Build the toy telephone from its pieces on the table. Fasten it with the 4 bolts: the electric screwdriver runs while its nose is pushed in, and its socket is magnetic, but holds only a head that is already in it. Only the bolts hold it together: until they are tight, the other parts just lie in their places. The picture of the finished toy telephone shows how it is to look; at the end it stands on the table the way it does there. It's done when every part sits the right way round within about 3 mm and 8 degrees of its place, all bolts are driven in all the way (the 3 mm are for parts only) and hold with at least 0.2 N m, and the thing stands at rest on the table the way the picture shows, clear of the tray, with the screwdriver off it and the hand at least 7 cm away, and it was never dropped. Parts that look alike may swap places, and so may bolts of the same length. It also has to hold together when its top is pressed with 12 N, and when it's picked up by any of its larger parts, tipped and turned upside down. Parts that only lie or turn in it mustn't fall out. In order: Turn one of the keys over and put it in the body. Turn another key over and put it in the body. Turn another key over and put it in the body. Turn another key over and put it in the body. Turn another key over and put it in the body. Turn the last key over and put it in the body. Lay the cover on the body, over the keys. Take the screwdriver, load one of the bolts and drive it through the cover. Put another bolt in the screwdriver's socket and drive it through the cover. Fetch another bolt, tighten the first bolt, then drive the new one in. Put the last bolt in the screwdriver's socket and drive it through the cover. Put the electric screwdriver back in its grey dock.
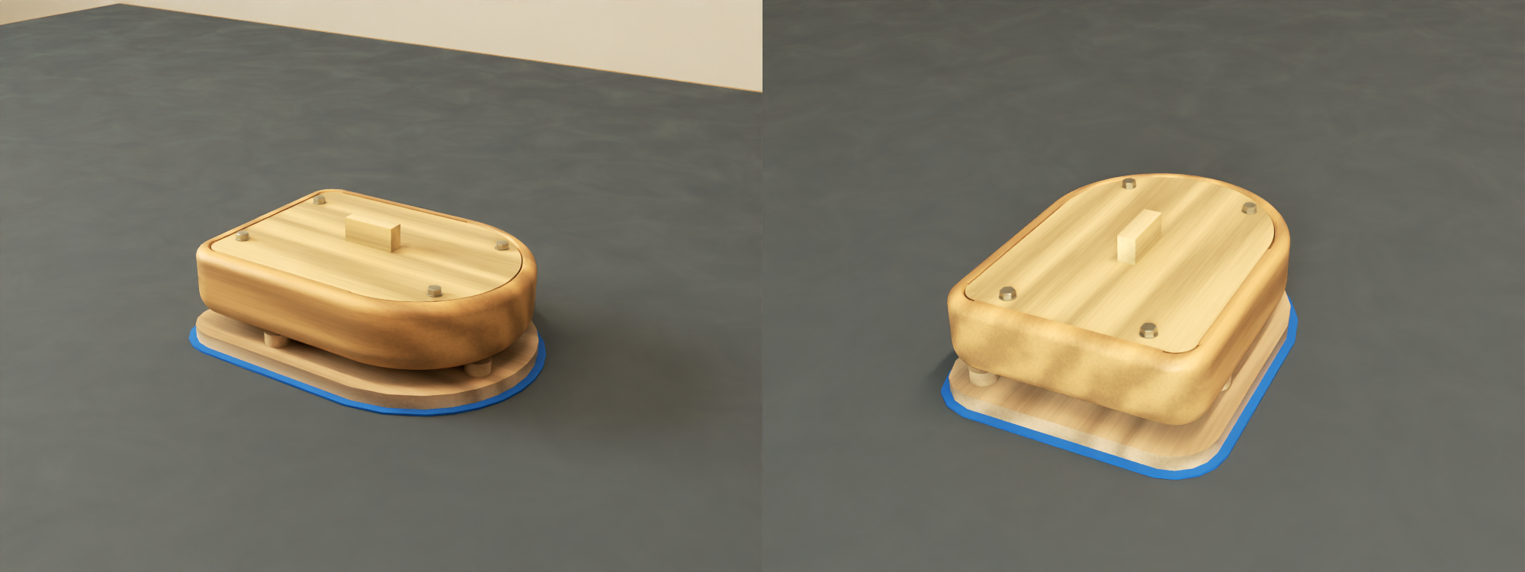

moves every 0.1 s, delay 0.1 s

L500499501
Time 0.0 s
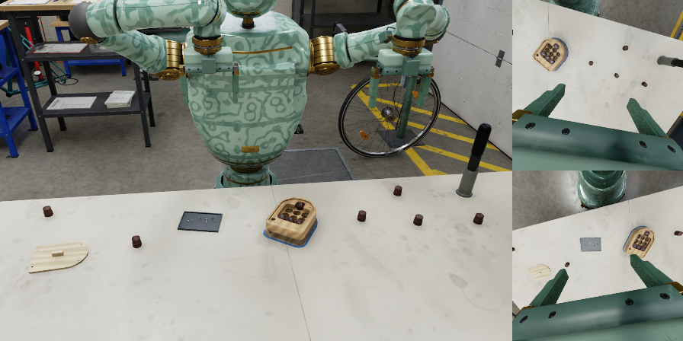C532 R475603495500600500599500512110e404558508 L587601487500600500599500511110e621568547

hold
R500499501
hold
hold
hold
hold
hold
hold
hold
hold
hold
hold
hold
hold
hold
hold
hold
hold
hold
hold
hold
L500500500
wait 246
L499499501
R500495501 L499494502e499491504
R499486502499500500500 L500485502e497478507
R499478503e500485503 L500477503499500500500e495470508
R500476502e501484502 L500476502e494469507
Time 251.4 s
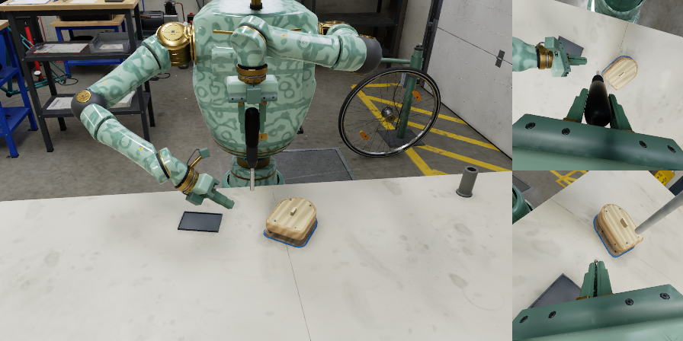C532 R487672481578562511552447433002e390614516 L501614478500600500599500511034e567575503

R510491499523513483500
R510490499524511483500
R510490500524509484500
R510491500524508484500
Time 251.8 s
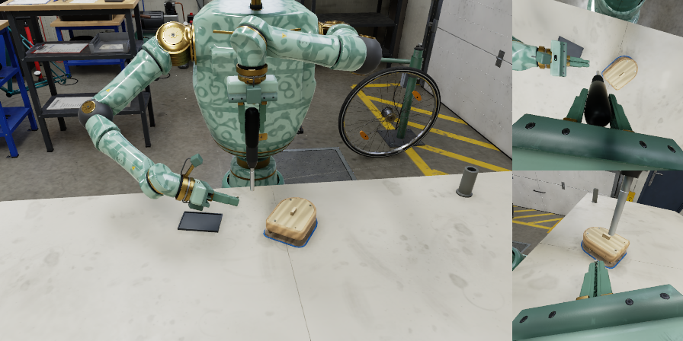C532 R491668480593536513526467409002e391623520 L501614478500600500599500511034e567575503

R511492500522506485500
R513493500519505487500
R515494500514504491500
R514495501509502495500
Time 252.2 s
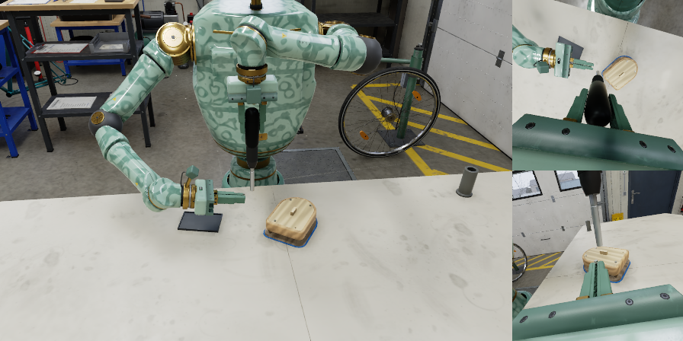C532 R497665480599511512513494401002e396631523 L501614478500600500599500511034e567574503

R511497502504501498500
R508499501501501499500
hold
R501500501
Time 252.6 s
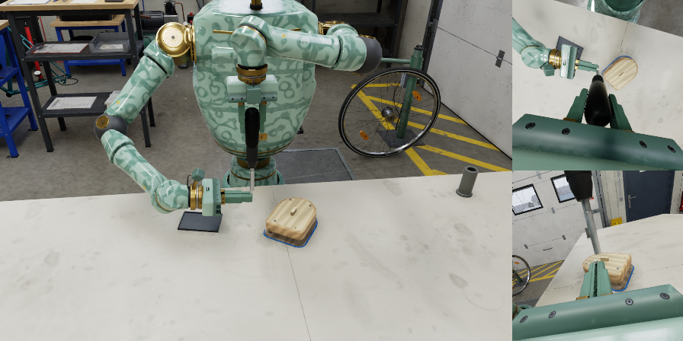C532 R501664480599507511511500401002e399634523 L501614478500600500599500511034e567574503

hold
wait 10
R501499500
R501497499
R501496498
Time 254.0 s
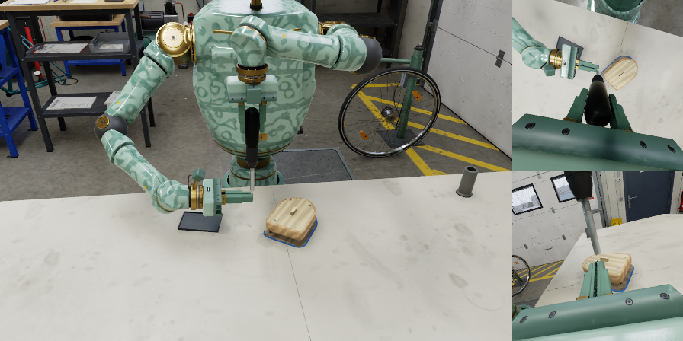C532 R501664480599507511511500401002e399634522 L501614478500600500599500511034e567575503

R500495497
R501494497
R501494499
R500495500
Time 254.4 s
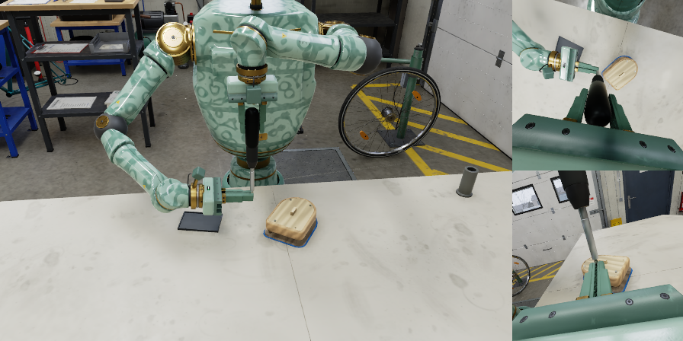C532 R502661479599507511511500401002e399633522 L501614478500600500599500511034e567575503

R500495500
R500495501
R500494501
R500494500
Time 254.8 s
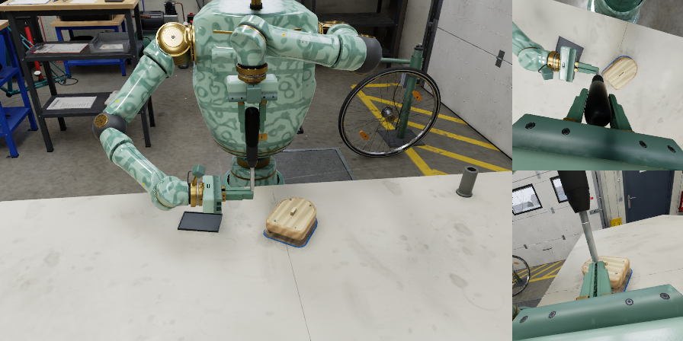C532 R501660479599508511511500401002e399633521 L501613478500600500599500511034e567574503

R500494500 L500501500
hold
R500496501
hold
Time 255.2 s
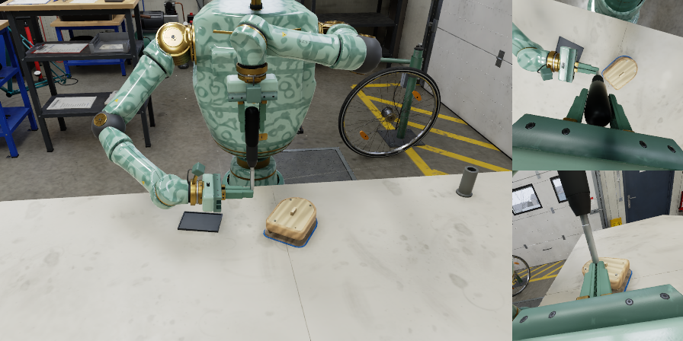C532 R501659478599508511511500401002e398632521 L501613478500600500599500511034e567574503

hold
R501498501
R501499501500499499505 L500502501
R501501501
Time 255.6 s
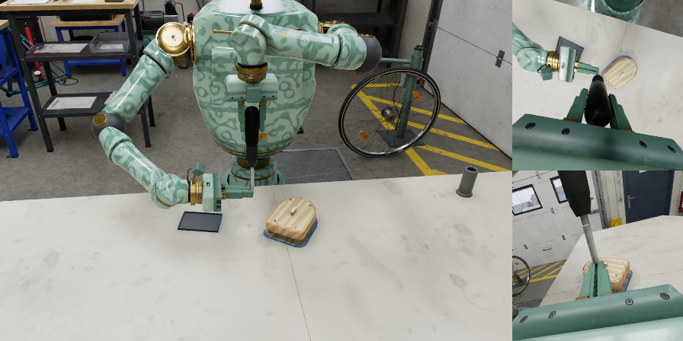C532 R501659479599508511511500401003e398632521 L501613478500600500599500511034e567574503

R500501501
R500501501
hold
hold
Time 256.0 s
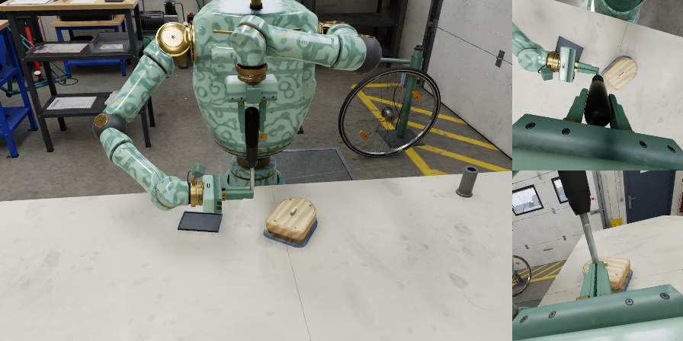C532 R501660479599507511512500401002e399633521 L501613478500600500599500511034e567574503

hold
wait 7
R500500500500500500515
hold
hold
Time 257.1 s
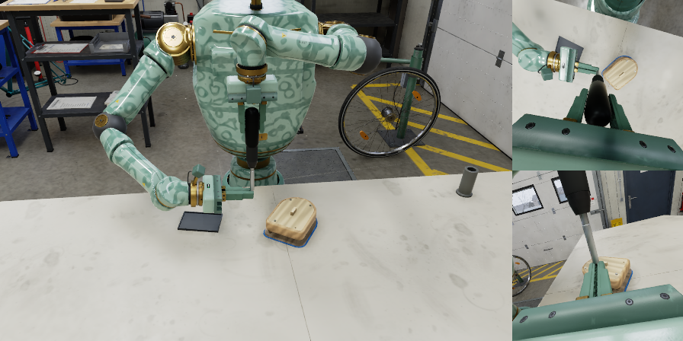C532 R501660478599507511512500401015e399633521 L501614478500600500599500511034e567574503

hold
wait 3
R497499501
R492498500 L501498500
R484496499 L504500498
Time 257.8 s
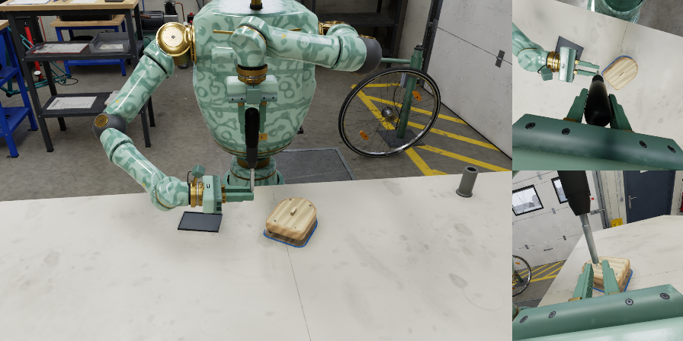C532 R501660478599507511512500401017e399633521 L501614478500600500599500511034e567575503

R476494498 L509502496
R469491497 L516503492
R466488496e480485505 L523505489e516511500
R467487496 L528507487
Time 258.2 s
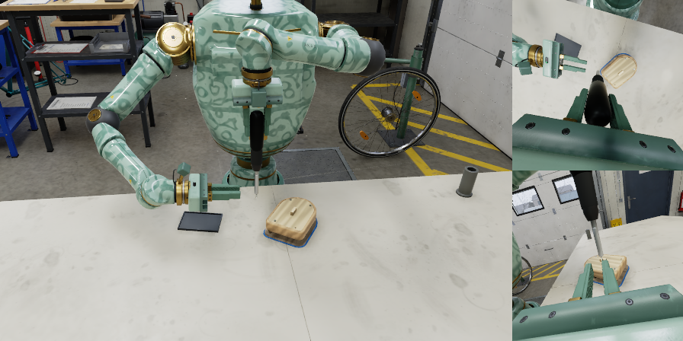C532 R491657477599507511511500401017e393629524 L505615475500600500599500511034e570576503

R471487497 L532508484
R479490499 L532508484
R488494500 L530509487
R494498500 L525511489
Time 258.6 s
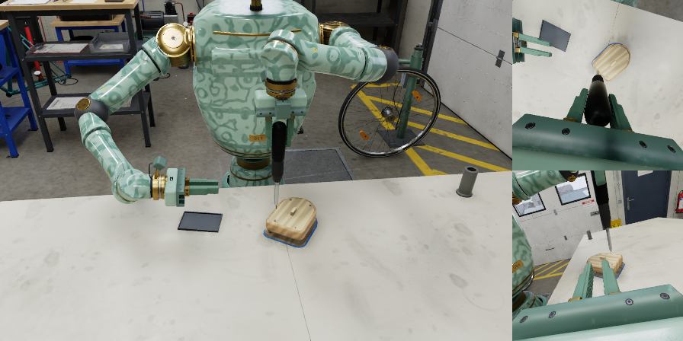C532 R478652476599508511511500401017e386623526 L518619469500600500599500511034e579582503

L520513490
L515513493
L510511496e505514502
L506507497
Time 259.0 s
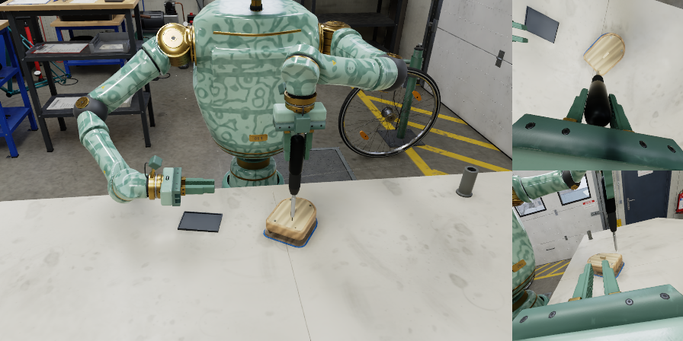C532 R476652475599507511511500401017e386623526 L527625464500600500599500511034e585587505

L504504499
L502501500
hold
hold
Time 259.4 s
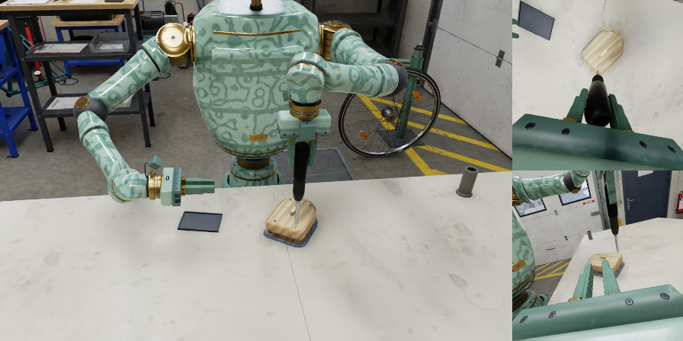C532 R477652475599507511511500401017e386623526 L529628463500600500599500511034e586590505

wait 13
L500499501
L500500502
L499501503
L499502503
